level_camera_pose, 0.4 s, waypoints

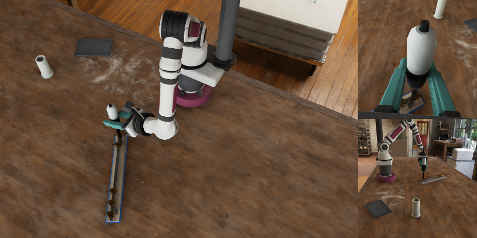R -224 950 630, -75 48 45, 51 -1 86, 30. Camera 1848, -1 84 55, 100 1 0
R444737407425548545551499586030

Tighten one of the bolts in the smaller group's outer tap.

R444737407424547545551500586000
